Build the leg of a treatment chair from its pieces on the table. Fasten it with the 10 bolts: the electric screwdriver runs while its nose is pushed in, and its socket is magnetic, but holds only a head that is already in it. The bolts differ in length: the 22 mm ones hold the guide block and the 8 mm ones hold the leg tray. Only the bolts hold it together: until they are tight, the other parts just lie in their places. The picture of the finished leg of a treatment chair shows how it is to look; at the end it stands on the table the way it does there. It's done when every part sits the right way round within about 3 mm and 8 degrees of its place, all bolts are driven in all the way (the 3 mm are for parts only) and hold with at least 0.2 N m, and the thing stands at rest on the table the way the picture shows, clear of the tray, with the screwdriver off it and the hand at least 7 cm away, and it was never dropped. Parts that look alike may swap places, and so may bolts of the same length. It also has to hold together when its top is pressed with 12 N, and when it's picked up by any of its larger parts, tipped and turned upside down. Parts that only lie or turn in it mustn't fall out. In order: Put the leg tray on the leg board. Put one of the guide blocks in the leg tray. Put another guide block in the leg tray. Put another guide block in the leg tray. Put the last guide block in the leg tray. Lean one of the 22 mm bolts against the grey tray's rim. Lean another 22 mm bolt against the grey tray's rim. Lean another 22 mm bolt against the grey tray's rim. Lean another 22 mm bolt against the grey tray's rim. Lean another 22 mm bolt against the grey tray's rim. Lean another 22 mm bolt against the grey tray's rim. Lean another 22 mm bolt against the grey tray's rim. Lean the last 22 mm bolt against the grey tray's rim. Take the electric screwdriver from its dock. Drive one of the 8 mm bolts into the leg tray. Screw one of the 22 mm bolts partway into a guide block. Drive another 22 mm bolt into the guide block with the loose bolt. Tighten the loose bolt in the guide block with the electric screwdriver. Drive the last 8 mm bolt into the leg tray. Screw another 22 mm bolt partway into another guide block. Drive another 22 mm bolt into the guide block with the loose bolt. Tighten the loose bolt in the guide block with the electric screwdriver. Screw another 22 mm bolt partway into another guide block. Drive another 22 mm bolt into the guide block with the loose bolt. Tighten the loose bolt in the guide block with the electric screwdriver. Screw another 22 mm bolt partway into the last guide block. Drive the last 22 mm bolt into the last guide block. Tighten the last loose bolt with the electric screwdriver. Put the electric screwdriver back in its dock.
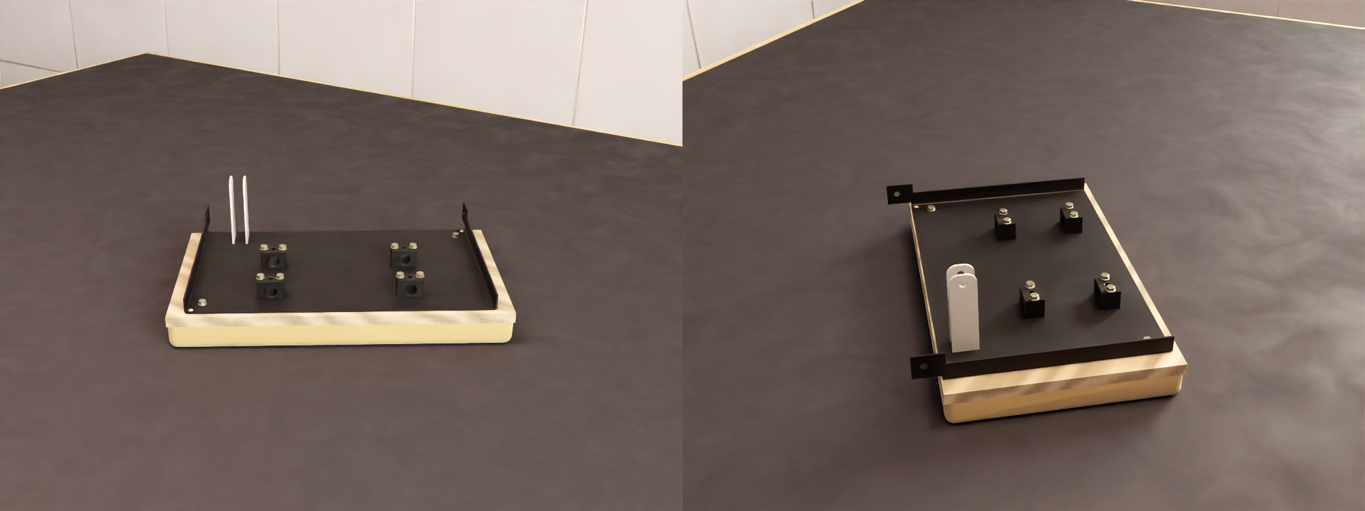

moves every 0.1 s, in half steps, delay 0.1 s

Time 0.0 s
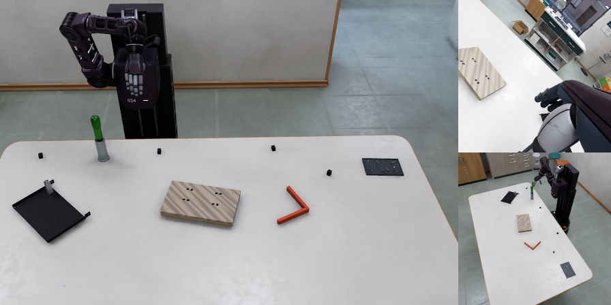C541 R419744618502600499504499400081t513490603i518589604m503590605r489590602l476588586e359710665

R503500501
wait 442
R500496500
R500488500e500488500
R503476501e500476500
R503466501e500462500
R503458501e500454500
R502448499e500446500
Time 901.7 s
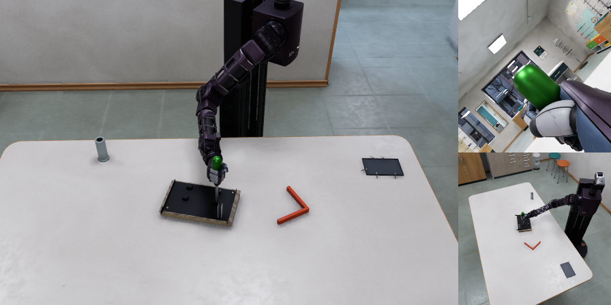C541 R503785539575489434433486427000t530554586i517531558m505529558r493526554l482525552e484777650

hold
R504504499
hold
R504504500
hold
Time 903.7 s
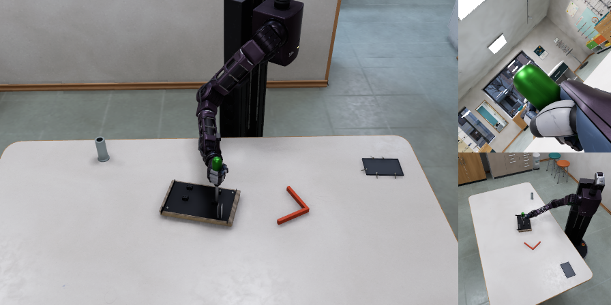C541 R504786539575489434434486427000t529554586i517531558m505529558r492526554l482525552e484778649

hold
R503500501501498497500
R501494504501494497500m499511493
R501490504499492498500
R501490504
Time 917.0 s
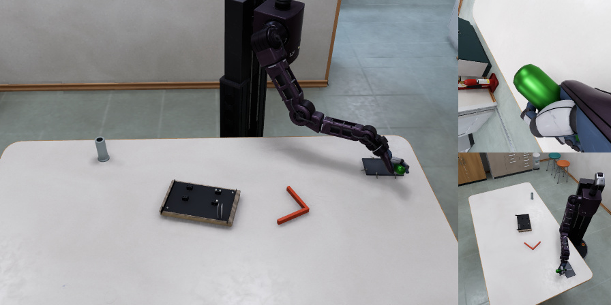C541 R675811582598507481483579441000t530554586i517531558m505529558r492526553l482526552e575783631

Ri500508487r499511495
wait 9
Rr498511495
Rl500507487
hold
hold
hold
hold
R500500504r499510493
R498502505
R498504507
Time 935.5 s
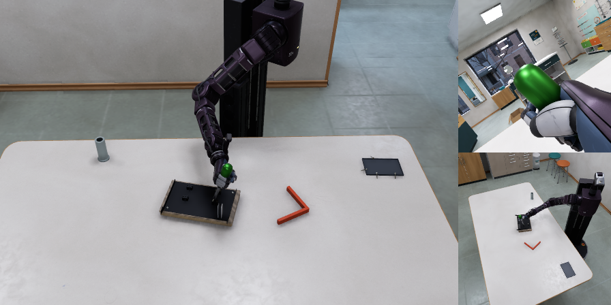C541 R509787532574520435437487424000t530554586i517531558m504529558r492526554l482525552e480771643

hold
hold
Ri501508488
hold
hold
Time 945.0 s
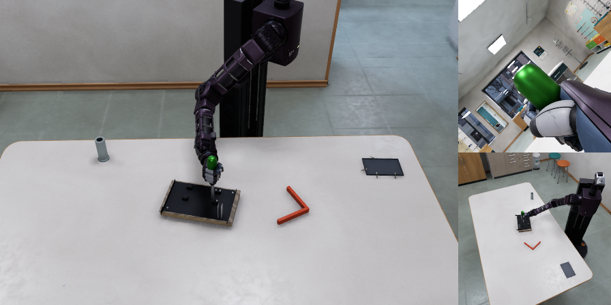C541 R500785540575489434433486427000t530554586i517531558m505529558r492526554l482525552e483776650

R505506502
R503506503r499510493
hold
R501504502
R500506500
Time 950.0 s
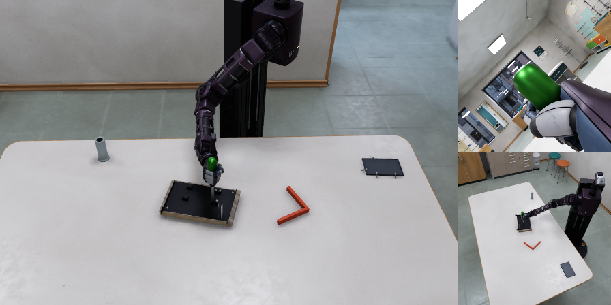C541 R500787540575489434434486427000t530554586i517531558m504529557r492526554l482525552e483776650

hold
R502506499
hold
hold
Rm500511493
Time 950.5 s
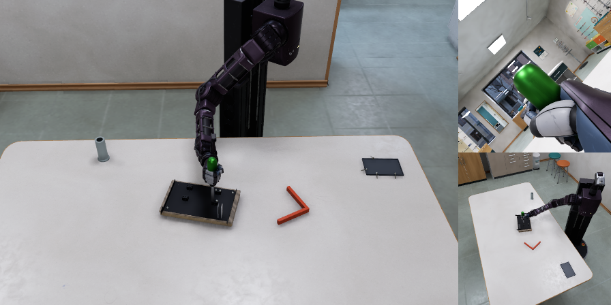C541 R500787540575489434434486427000t530554586i517531558m504529557r492526554l482525552e483776649

Rr499510492
hold
hold
hold
hold
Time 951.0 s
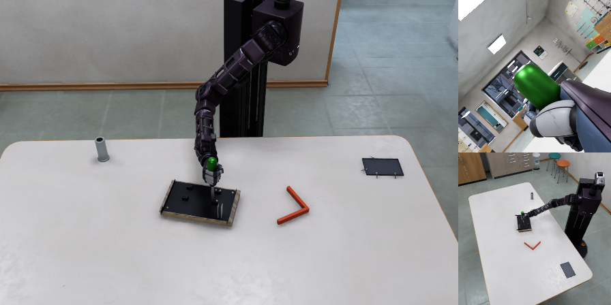C541 R500787540575489434434486427000t530554586i517531558m505529558r492526554l482525552e483776649

hold
hold
hold
Ri500508488
Rl501508488
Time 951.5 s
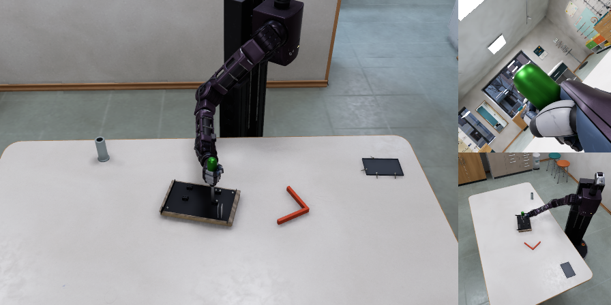C541 R500787540575489434434486427000t530554586i517531558m505529558r492526554l482525552e483776649

R501502504499496498500
R500496506499492498500
R500492506499492498500
R500490504
R501486504
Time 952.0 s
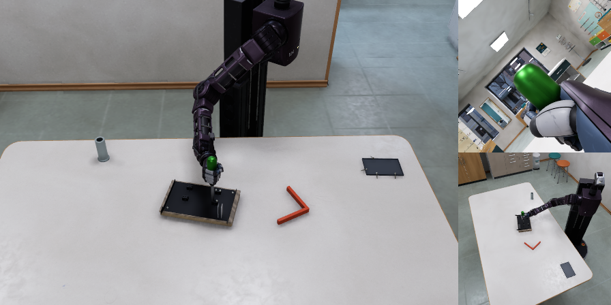C541 R500786540577488438437486424000t530554586i517531558m505529558r492526554l482526552e481774649

R501482504
Rm500510492
hold
hold
R504498499l500508487
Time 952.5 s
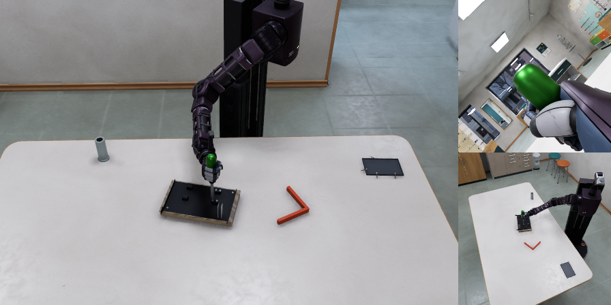C541 R499784541577488438436487424000t530554586i517531558m505529558r492526554l482526552e480773650

hold
hold
hold
hold
hold
Ri501508488
hold
hold
hold
Rm499511492
hold
hold
hold
hold
hold
Ri500508488
hold
hold
hold
Rl500508486
hold
Rm500511493
hold
hold
hold
hold
hold
hold
hold
hold
hold
hold
Rl501508487
hold
hold
Rm500510492
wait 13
Rm499511493
hold
hold
hold
hold
hold
hold
hold
hold
R504498500
R512496498
R519496495l500508487
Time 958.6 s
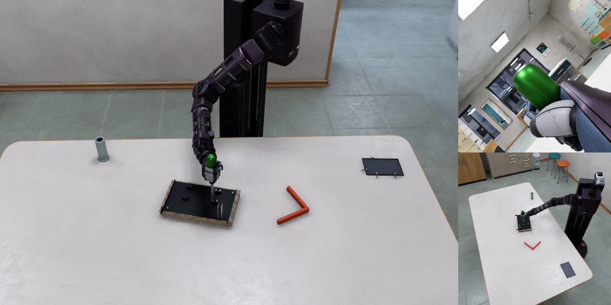C541 R500784540577487438436486424000t530554586i517531558m504529558r492526554l482525552e480773650

R524496495
R520498496
R512498498m500510492
R506498500
hold
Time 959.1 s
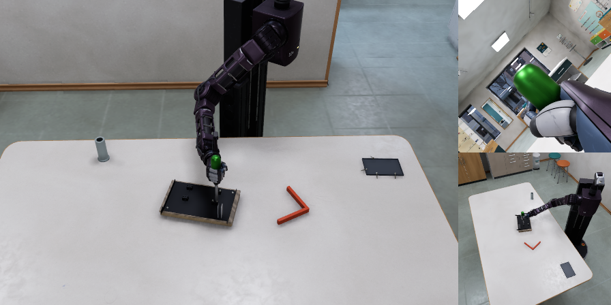C541 R503783539577487438436486424000t530554586i517531558m504529558r492526554l482525552e482775649

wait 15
R503500501m500511493
R503502503
R504504505
Rl501508486
hold
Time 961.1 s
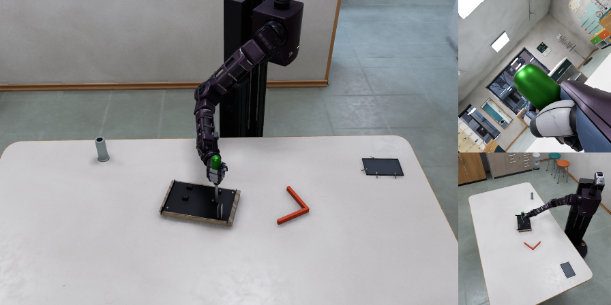C541 R503784540577488438436486424000t530554586i517531558m505529558r492526554l482525552e482775649

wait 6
Rl500508487
hold
hold
R502500499
R502506499m499510492
R504508499
R504512500
R504510499
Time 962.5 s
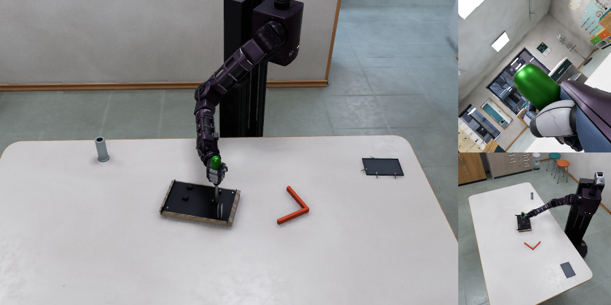C541 R503785539577488438437486424000t530554586i517531558m504529558r492526554l482525552e482776649

hold
hold
hold
R503506501
hold
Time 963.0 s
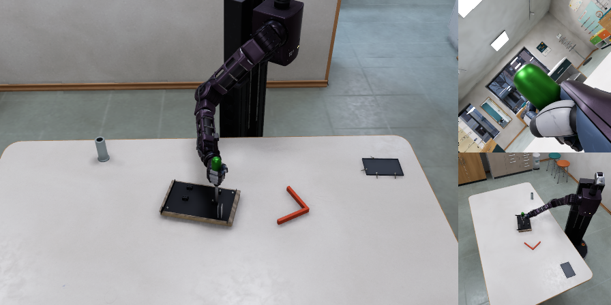C541 R504785539577488438437486424000t530554586i517531558m504529558r492526554l482525552e482776648

R502508499
hold
R504506499
R504506500
hold
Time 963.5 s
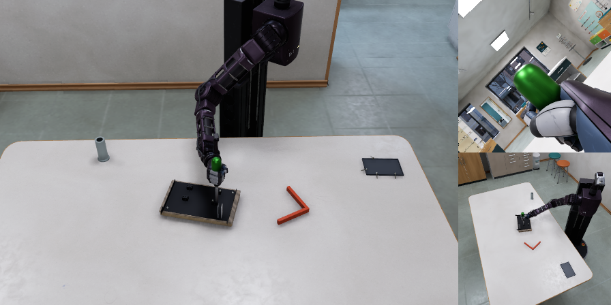C541 R504786539577489438437486424000t530554586i517531558m504529558r492526554l482525552e483776648

R503508503
hold
Rm500511493l501508487
R501506502
R500506500
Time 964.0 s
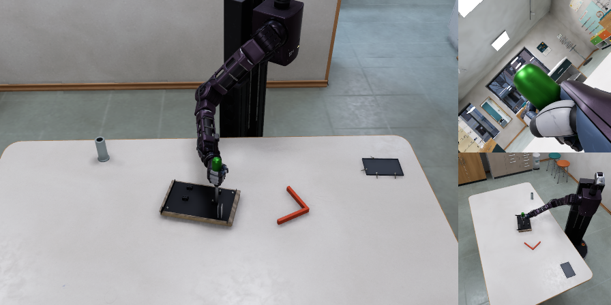C541 R504786539577489438437486424000t530554586i517531558m504529558r492526554l482525552e483776648

R500508500499500498500
R502508499
hold
hold
hold
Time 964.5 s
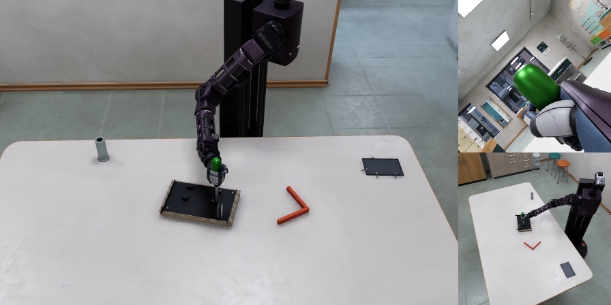C541 R504786539577489438437486424000t530554586i517531558m505529558r492526554l482525552e483776648

hold
R503508501l500508487
Ri500508487
hold
hold
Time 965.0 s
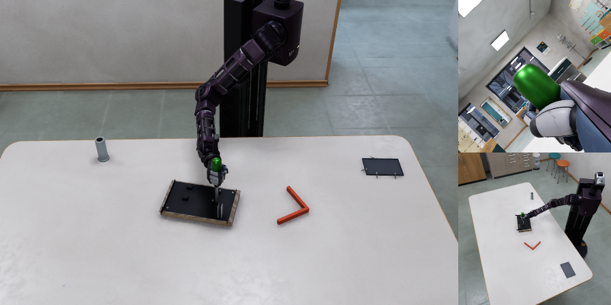C541 R504787539577489438437486424000t530554586i517531558m505529558r492526554l482525552e483776648

hold
Rm500511492r498510493
hold
R502508499
hold
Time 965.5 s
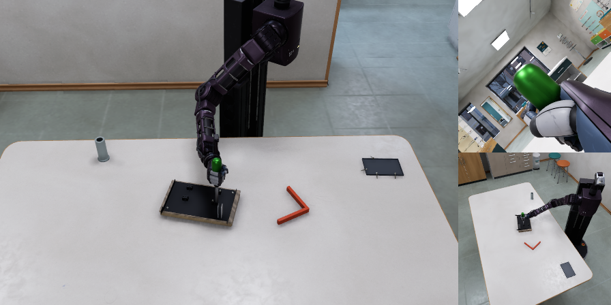C541 R504787539578489438437486424000t530554586i517531558m505529558r492526554l482525552e483776648

hold
hold
hold
Rm499511492
R503506501
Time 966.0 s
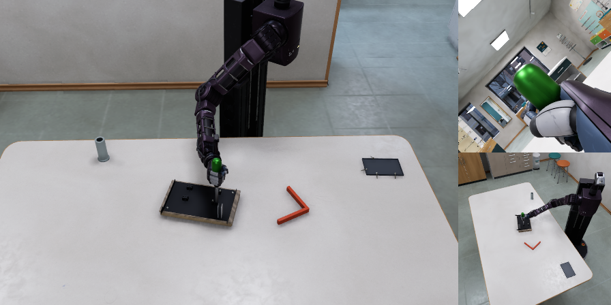C541 R504787539577489438437486424000t530554586i517531558m505529557r492526554l482525552e483776648

hold
Ri501508488
Rm499511493
Rr499510492
hold
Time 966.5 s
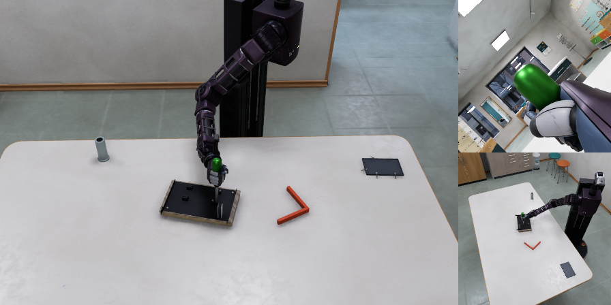C541 R504787539578489438437486424000t530554586i517531558m504529558r492526554l482525552e483776648

hold
hold
R501502502499496498500m500511492
R500496506499492498500
R500492506499492498500
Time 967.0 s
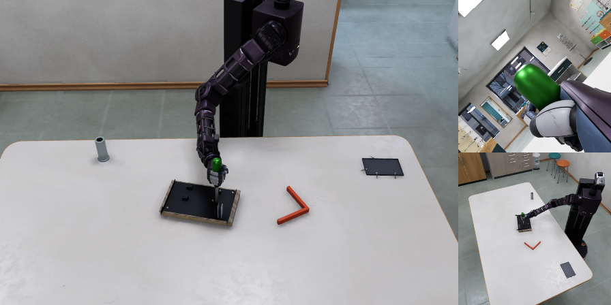C541 R504787539578489438437486423000t530554586i517531558m504529558r492526554l482525552e482775648

R501490504i500509488l501508488
R503488501
R503482501
R503484503r499510493
hold
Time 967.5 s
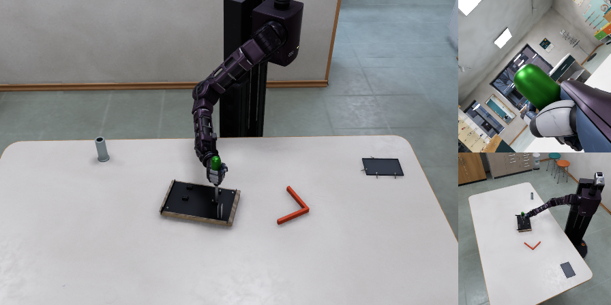C541 R504784540580487441440487421000t530554586i517531558m504529558r492526554l482525552e480773648

R503498501
hold
hold
Rl500508487
Rr499510492
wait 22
Rm500511492
hold
hold
hold
hold
hold
hold
hold
hold
Rr499509491
hold
hold
Rr499510492
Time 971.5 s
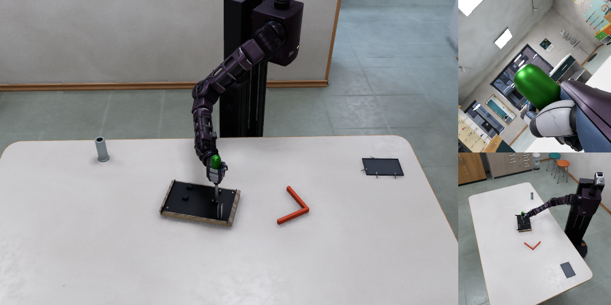C541 R504783540580487441440486421000t530554586i517531558m505529558r492526554l482525552e480773648

hold
hold
hold
hold
Rr499510494
hold
Rr499511494
hold
hold
hold
hold
Ri501508488r498511494
Rl500508486
hold
hold
hold
hold
hold
Rr499510493
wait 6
Rm499510492r499510492
hold
Ri500508488
hold
hold
hold
hold
hold
Rm500511492l501508486
hold
R507492502501500502500
R517474504505500507500
R533452507511500511500
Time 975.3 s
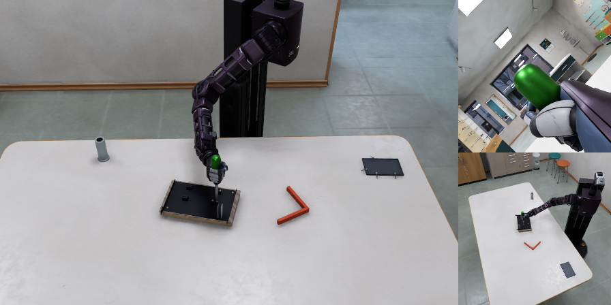C541 R504783540580488441440486421000t530554586i517531558m505529558r492526554l482525552e480773648

R557430510518500519500
R580420512523502525500l501508487
R595422512529502530500
R601432512531502529500
R609444511531502524500e504486445
